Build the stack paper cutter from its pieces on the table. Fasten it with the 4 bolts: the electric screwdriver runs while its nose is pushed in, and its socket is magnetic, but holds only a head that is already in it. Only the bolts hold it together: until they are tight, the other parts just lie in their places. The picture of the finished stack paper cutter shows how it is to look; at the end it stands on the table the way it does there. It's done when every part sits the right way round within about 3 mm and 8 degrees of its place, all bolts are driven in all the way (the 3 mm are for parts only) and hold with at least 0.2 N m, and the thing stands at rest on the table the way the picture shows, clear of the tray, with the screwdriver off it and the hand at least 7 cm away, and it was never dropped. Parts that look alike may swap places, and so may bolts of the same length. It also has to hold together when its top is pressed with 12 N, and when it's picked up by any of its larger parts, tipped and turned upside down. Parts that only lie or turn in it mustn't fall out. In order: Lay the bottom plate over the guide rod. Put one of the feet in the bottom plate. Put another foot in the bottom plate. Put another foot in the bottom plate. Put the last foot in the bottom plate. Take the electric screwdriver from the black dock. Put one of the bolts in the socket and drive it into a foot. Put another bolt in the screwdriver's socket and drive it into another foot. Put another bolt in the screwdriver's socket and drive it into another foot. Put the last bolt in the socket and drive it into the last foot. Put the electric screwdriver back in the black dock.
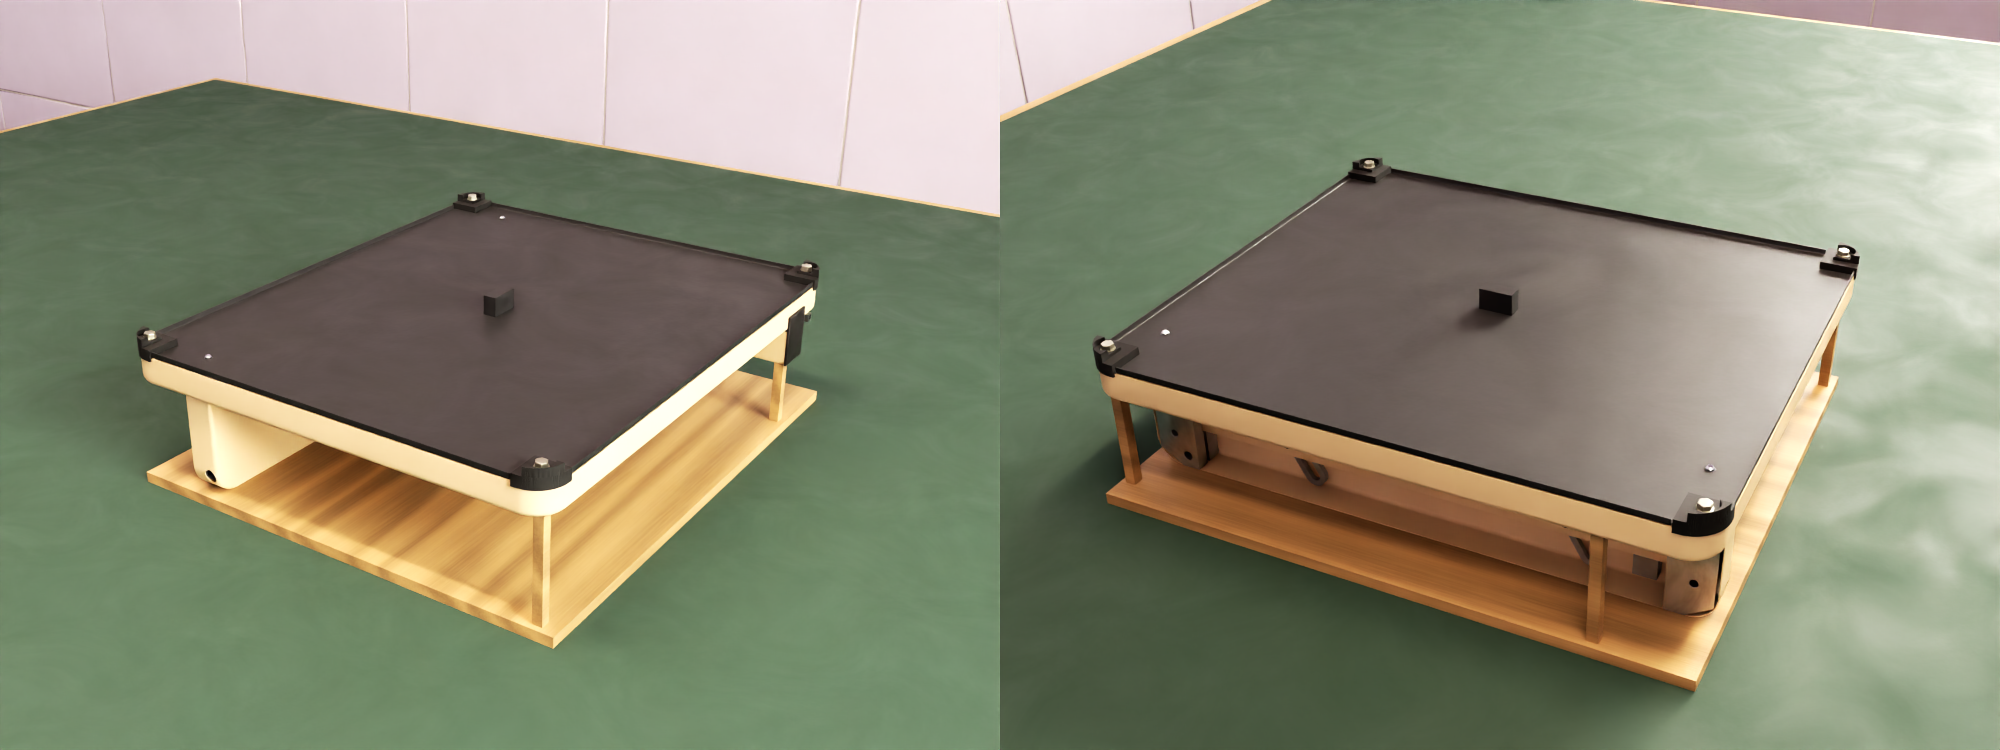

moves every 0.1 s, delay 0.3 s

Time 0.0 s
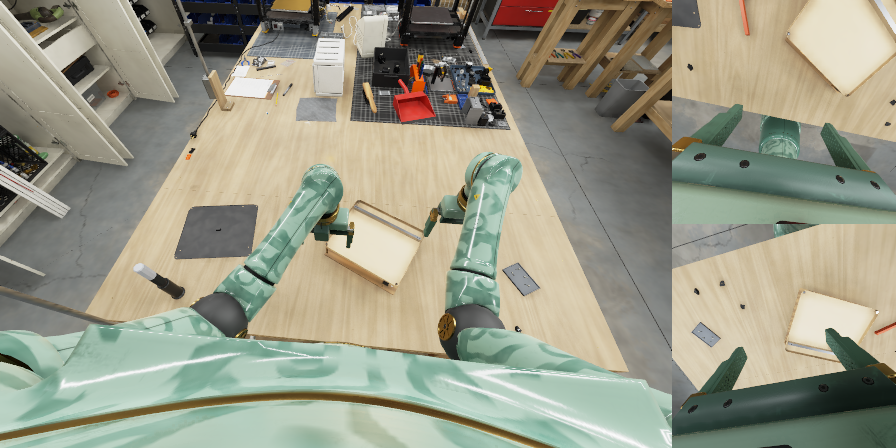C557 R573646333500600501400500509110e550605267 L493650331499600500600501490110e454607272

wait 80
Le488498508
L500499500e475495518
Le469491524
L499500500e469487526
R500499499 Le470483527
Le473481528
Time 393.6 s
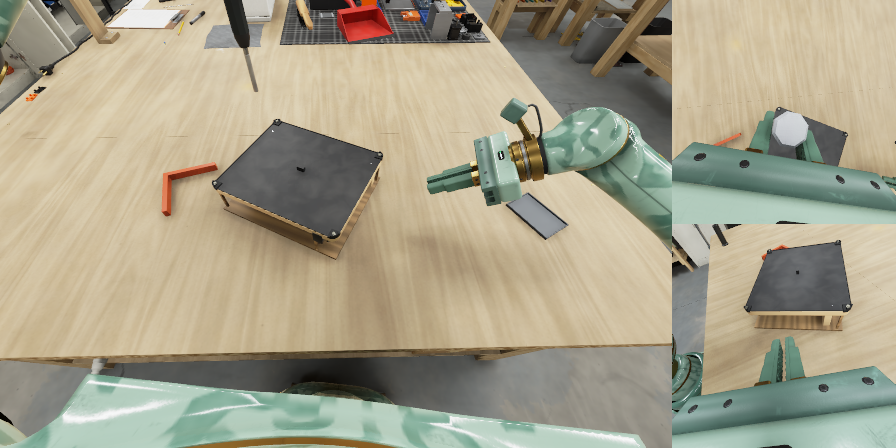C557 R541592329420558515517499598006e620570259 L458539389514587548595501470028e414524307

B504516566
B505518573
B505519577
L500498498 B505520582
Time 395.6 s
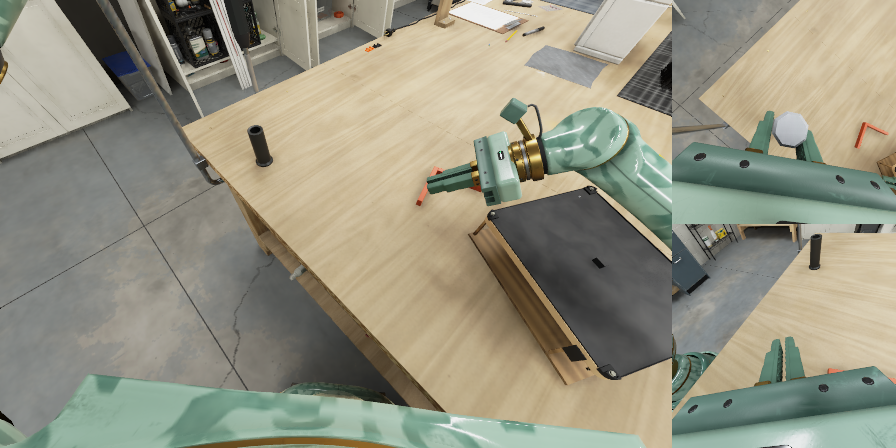C557 R541592329420558515517499598006e622570257 L458539389514587548595501470028e416524308

hold
hold
hold
hold
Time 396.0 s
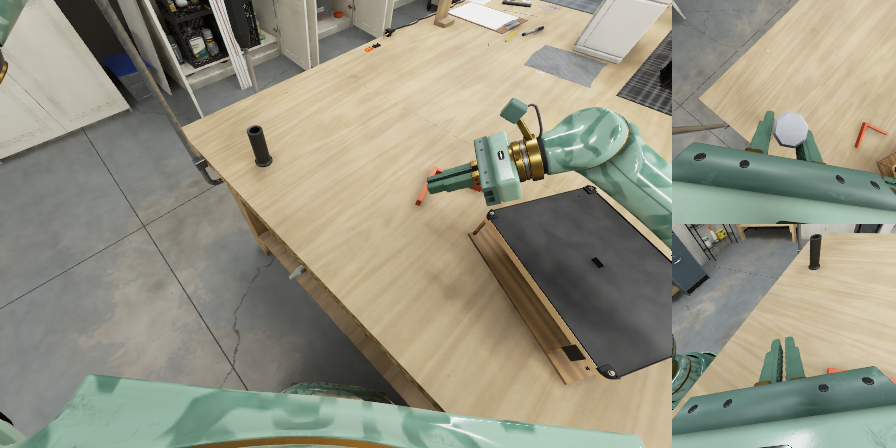C557 R541592329420558515517499598006e622570258 L458539389514587548595501470028e416524308

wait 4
L498502498
L495507497
L490515496
L488522496
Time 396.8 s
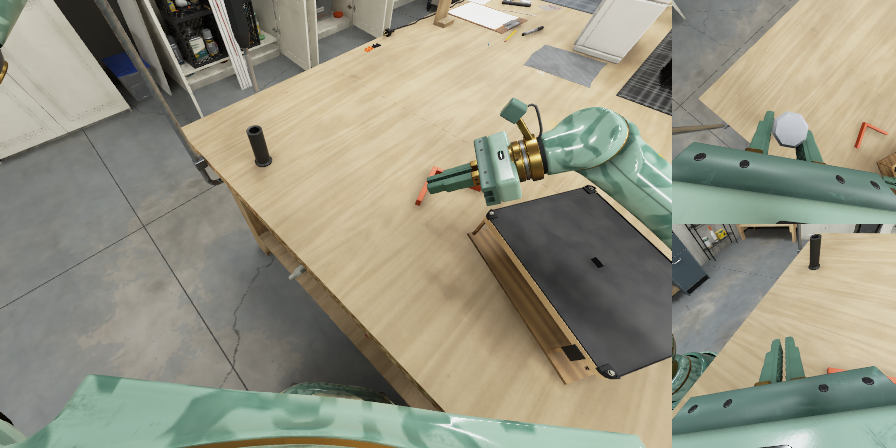C557 R541592329420558515517499598006e622570258 L457540389514587548595501470028e415525308

L487526496
L488525496
L491519496
L494512497
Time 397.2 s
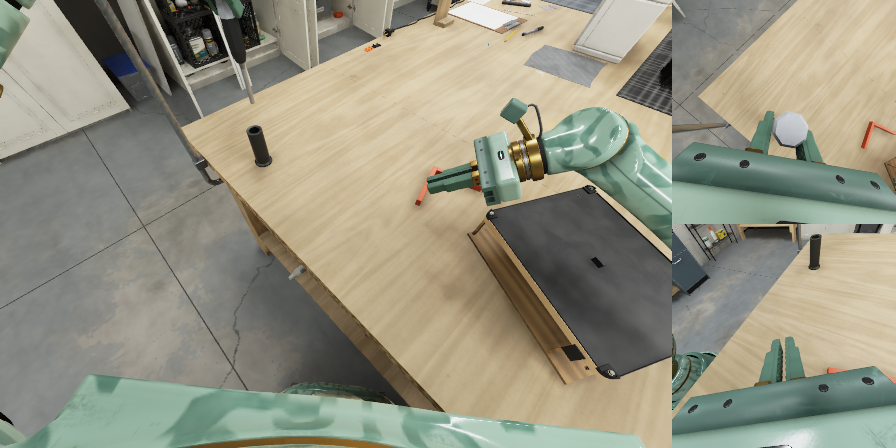C557 R541592329420558515517499598006e622570258 L453549388514586548595501470028e409531306

L497505498
hold
hold
hold
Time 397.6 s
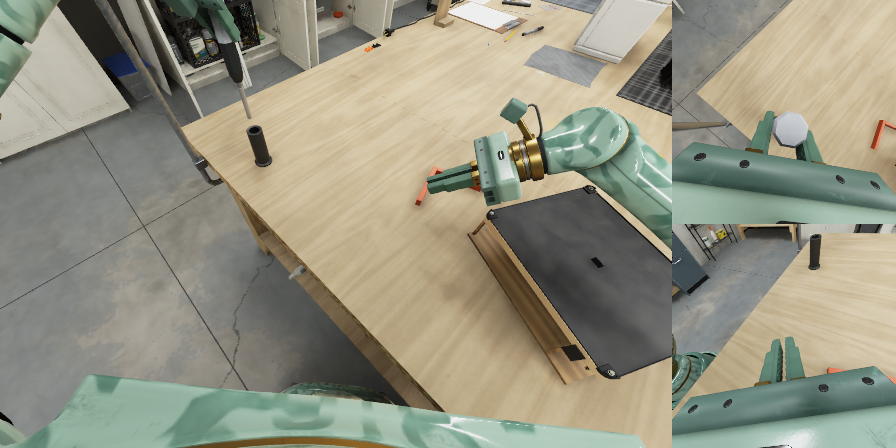C557 R541592329420558515517499598006e622570258 L450555387514587548595501470028e405535305

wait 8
L500501499
L501505499
L500513500
L500521500500499499500
L500529499
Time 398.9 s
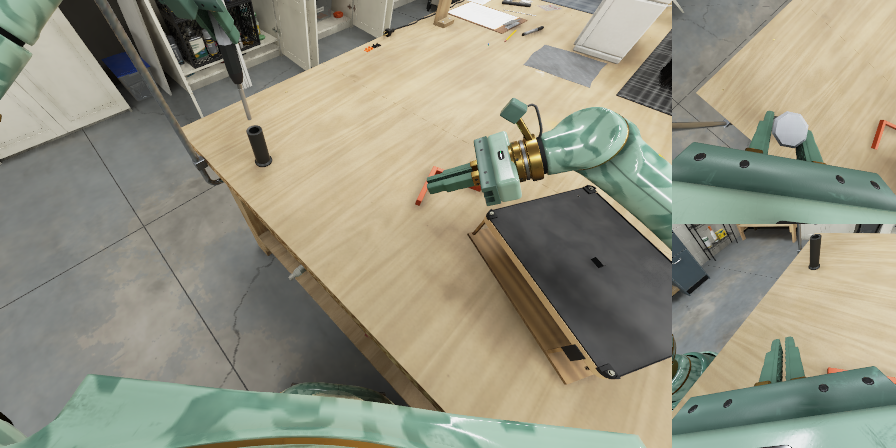C557 R541592329420558515517499598006e622570258 L450556387514587548595501470028e405536305

L499533498500500500500
L499536498
L500536499
L500534499
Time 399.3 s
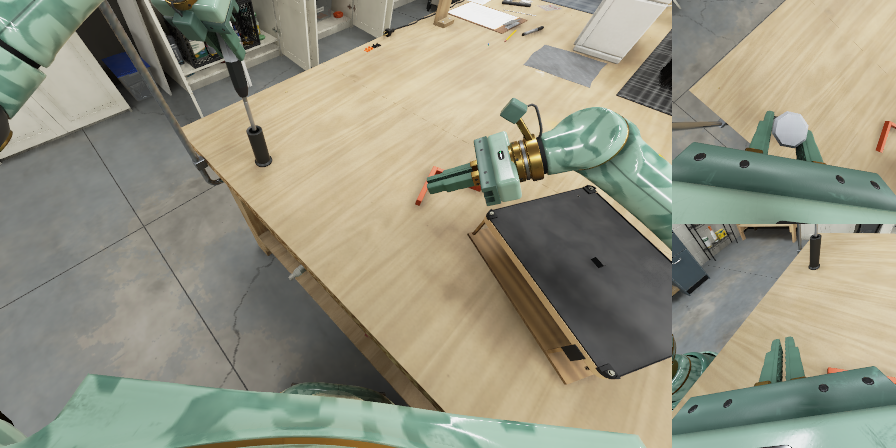C557 R541592329420558515517499598006e622570258 L450566387515587548596500471028e403542304

L500529499
L500521499
L500512499
L500505499
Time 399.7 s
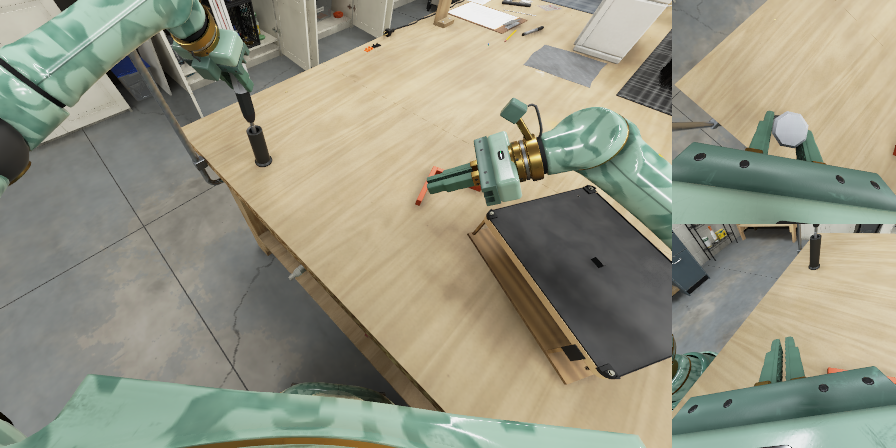C557 R541592329420558515517499598006e622570258 L450581387514587548596500471028e403549302

L500503499
L500501499
hold
hold
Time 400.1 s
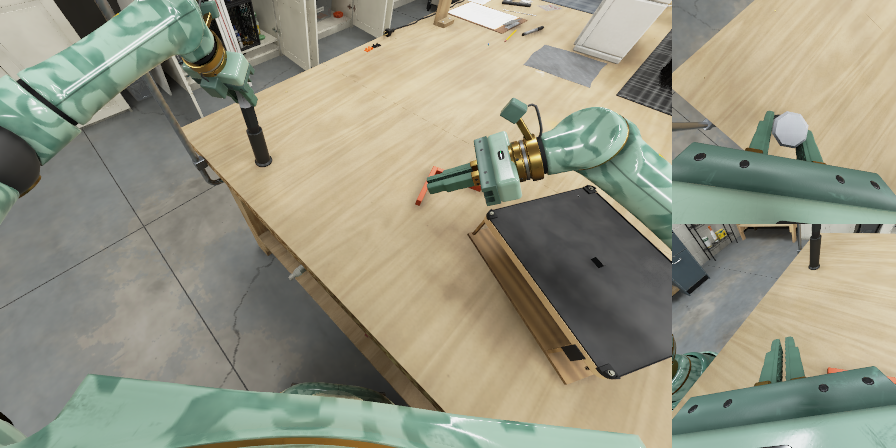C557 R541592329420558515517499598006e622570258 L450587388514587548596500471028e403551302

hold
hold
L500500499500500500518
hold
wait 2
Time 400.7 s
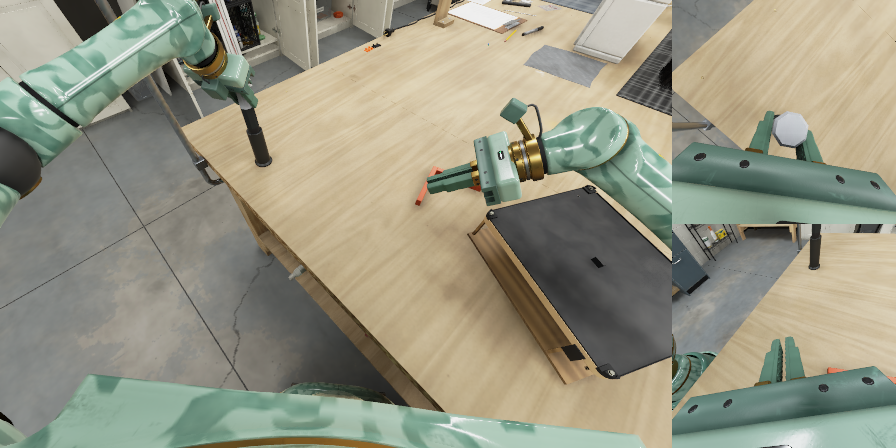C557 R541592329420558515517499598006e622570258 L450587388514586548596500471037e402552302

hold
L500496498
L499491495
L498483491
L496476486
L496468484
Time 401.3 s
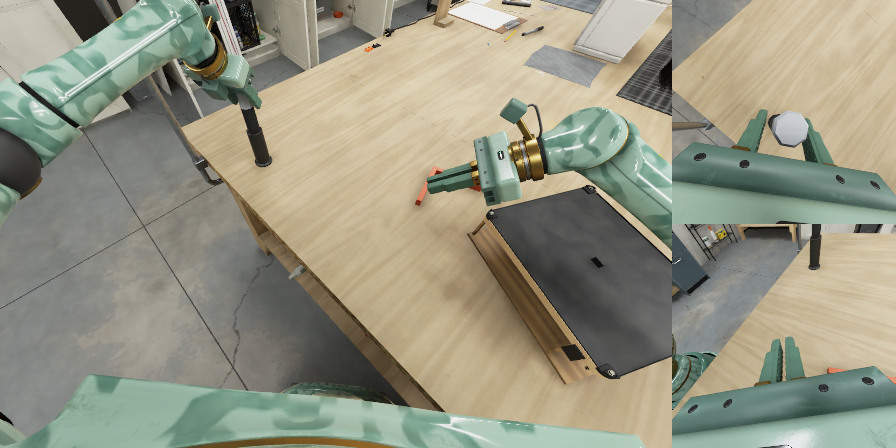C557 R541592329420558515517499598006e622570258 L450587387514586548596500471046e402551301

L495461484
L496461486
L497463489
L498470494
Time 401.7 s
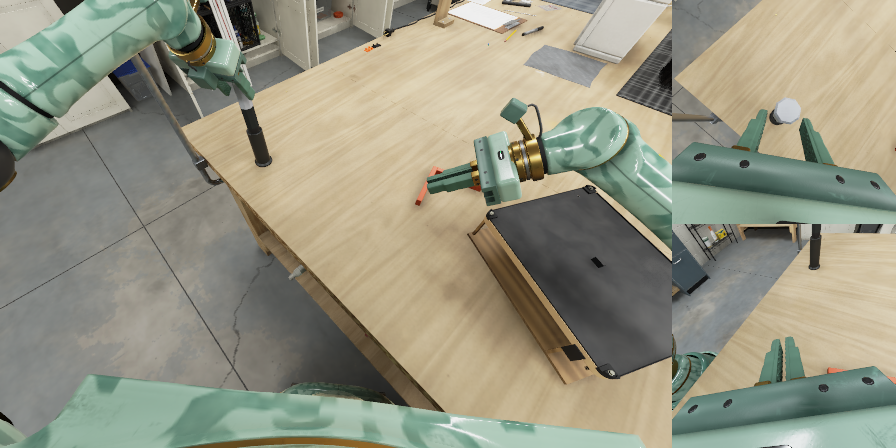C557 R541592329420558515517499598006e622570258 L449576382514586549596501471046e397546300

L499479497
L500489499
L500495499
hold
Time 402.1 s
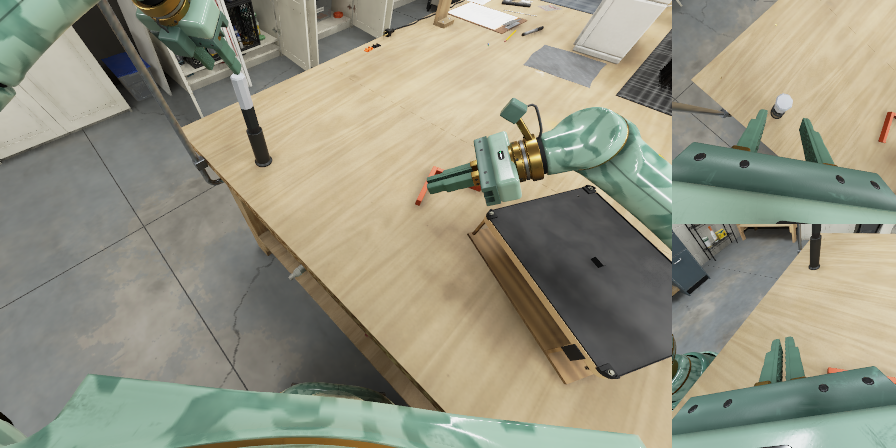C557 R541592329420558515517499598006e622570258 L448562378514586548596500471046e396540299

hold
hold
hold
hold
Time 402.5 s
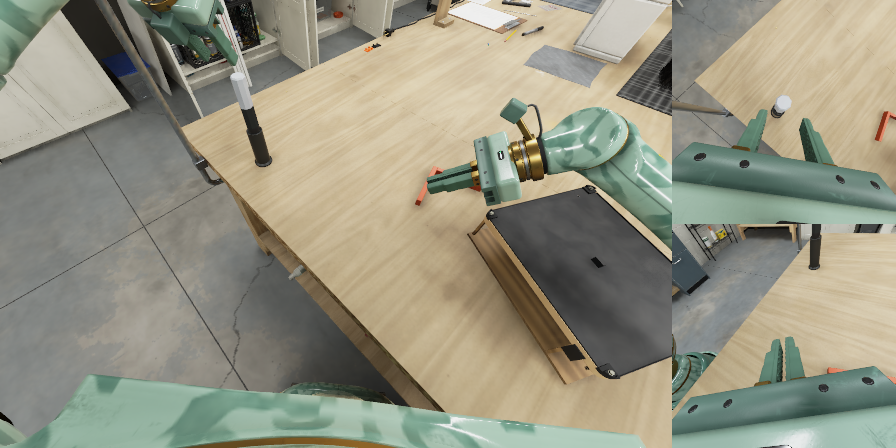C557 R541592329420558515517499598006e622570258 L448560378514586548596500471046e396539300

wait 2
R500496499
R500490500
R500479500
R499466500
R499455500
R499448499
R499447499
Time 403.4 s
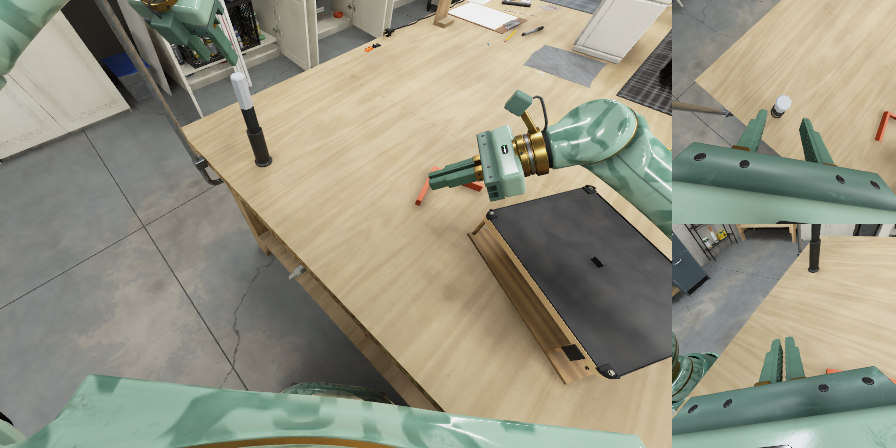C557 R541586329420558515517499598006e622567259 L448560378514586548596500471046e396539300

R499450499
R500459499
R500472499
R500483500
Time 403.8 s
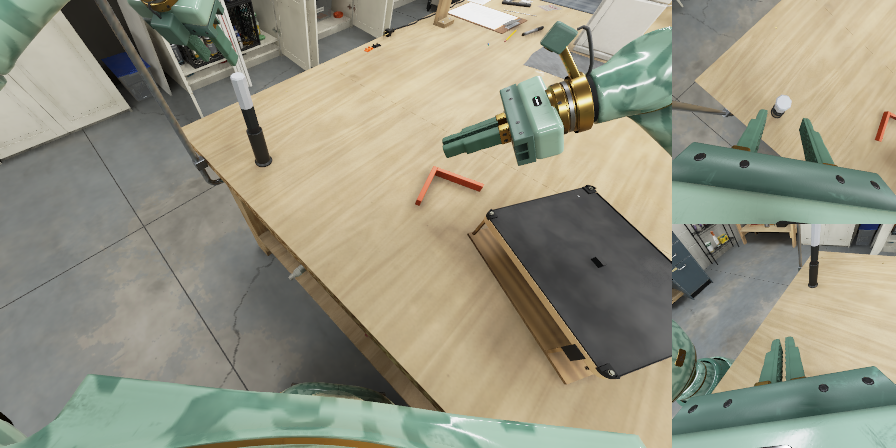C557 R541565329420558515518498598006e623559264 L448560378514586548596500471046e396539300

hold
hold
hold
hold
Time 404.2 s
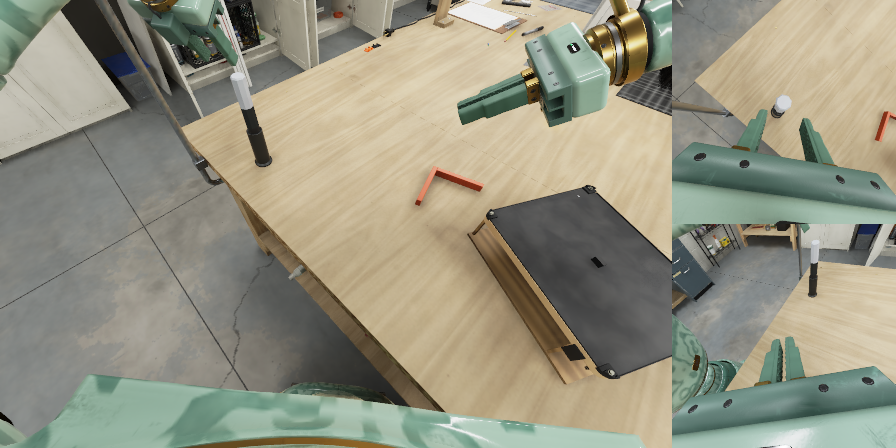C557 R541555329420558515517499598006e622555267 L448560378514586548596500471046e396539300

R500499499
hold
hold
hold
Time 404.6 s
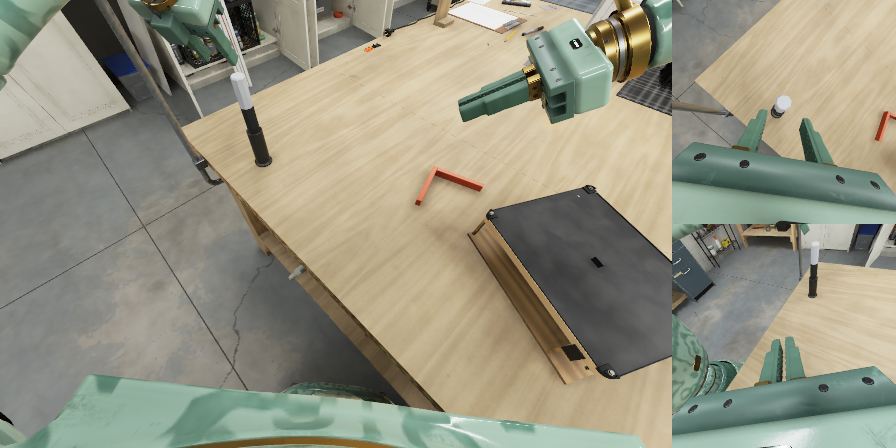C557 R541555329420558515517499598006e622555267 L448560378514586548596500471046e396539300

hold
hold
hold
hold
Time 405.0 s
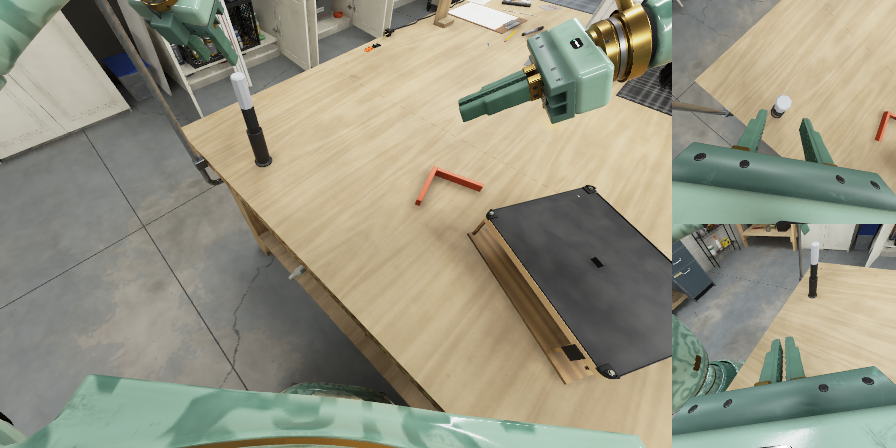C557 R541554329420558515517499598006e622555267 L448560378514586548596500471046e396539300

done
